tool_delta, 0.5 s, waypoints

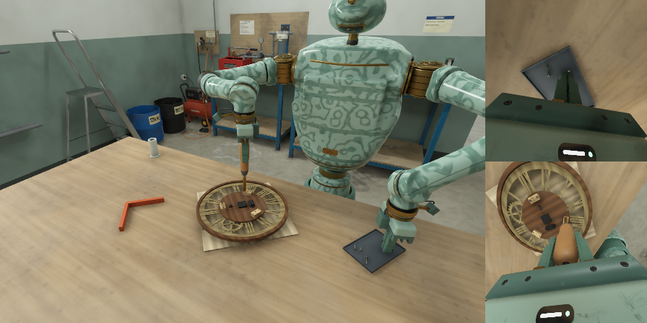R 2 392 746, 0 100 0, -5 0 100, 34. L 400 563 507, 0 100 -1, -17 -1 -99, 2. Base. Camera 578, -1 49 87, 100 1 0

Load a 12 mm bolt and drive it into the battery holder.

R500500504500500501490 L500501501500500500498 B500500500
